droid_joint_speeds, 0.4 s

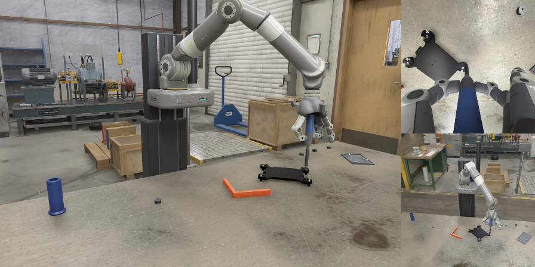R joints -19 49 21 87 -35 55 -52, 576 355 139, 1 3 -100, 7 100 3, 23, tips 0 -26 157, 30 103 173, 0 20 160, -30 95 176. Torso joints 798. Base. Camera 1361 -598 426, -85 48 -22, 49 87 0

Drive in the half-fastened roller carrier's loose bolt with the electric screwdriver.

[-0.01, 0.03, -0.01, -0.01, 0.00, -0.02, 0.01, 0.95, 0.000, 0.000, 0.000, 0.000, 0.000, 0.000, 0.000, 0.000, 0.000, 0.000, 0.000, 0.000, 0.000, 0.000, 0.000, 0.000]
